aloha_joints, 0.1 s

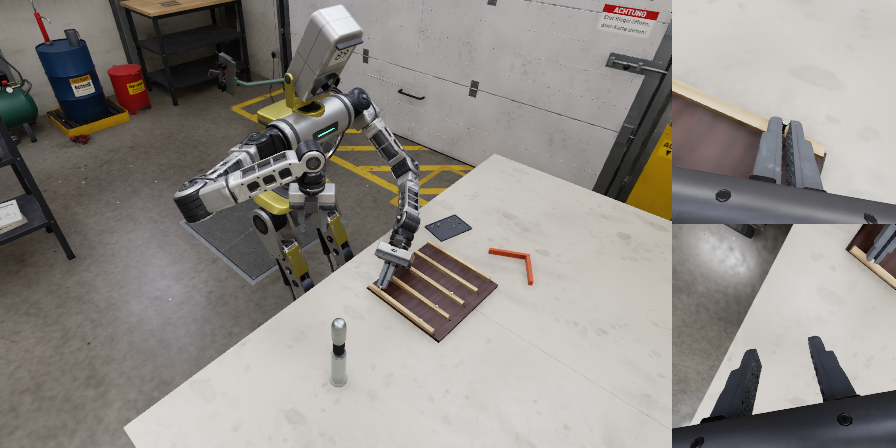R joints 102 72 -76 123 -72 109 -76, 328 -291 308, 0 0 -100, 76 65 0, 44. L joints 43 13 -66 80 -110 43 -38, 455 -129 45, 14 -78 -60, -99 -14 -5, 6. Torso joints 399. Base. Camera 929 -897 1011, -51 59 -63, 76 65 0
[0.751, 0.219, -1.145, 1.398, -1.913, 0.747, -0.661, 0.05, 1.780, 1.263, -1.333, 2.153, -1.261, 1.894, -1.324, 0.40, 0.399, 0.000, 0.000, 0.000]

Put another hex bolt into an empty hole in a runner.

[0.746, 0.220, -1.146, 1.398, -1.915, 0.742, -0.663, 0.00, 1.780, 1.263, -1.333, 2.152, -1.261, 1.894, -1.324, 0.40, 0.399, 0.000, 0.000, 0.000]
